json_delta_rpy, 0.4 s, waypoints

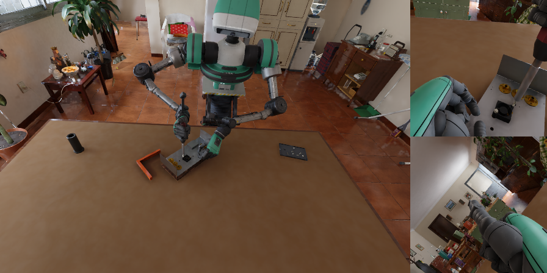R 585 -183 1006, 69 71 8, 70 -70 13, 0, tips 66 94 80, 22 37 69, 5 32 58, -11 30 55, -28 36 68. L 527 -160 815, 0 -70 -71, -100 0 0, 1, tips 18 -35 106, 18 -59 108, 6 -43 74, -10 -40 66, -22 -39 60. Base. Camera 1157 -175 1515, -74 5 -68, 1 100 7

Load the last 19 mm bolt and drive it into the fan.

{"right": {"position": {"x": 0.8, "y": 1.1, "z": -3.7}, "rotation": {"roll": -0.2, "pitch": 0.2, "yaw": 0.0}, "thumb": {"thumb_x": -2.4, "thumb_y": 1.4, "thumb_z": 0.0}, "index": {"index_x": 0.5, "index_y": 0.6, "index_z": -3.8}, "middle": {"middle_x": -0.1, "middle_y": 3.1, "middle_z": -1.2}, "ring": {"ring_x": -0.1, "ring_y": 2.1, "ring_z": -3.2}, "little": {"little_x": -0.2, "little_y": 0.7, "little_z": -3.1}}, "left": {"position": {"x": -0.1, "y": 0.1, "z": 0.1}, "thumb": {"thumb_x": 0.1, "thumb_y": 0.0, "thumb_z": 0.0}, "index": {"index_x": -0.1, "index_y": 0.1, "index_z": -0.1}, "middle": {"middle_x": -0.1, "middle_y": -0.1, "middle_z": 0.2}, "ring": {"ring_x": 0.0, "ring_y": 0.1, "ring_z": 0.0}, "little": {"little_x": 0.2, "little_y": -0.5, "little_z": -0.3}}, "base": {"forward": 0.0, "left": -0.1, "turn_left": 0.0}}
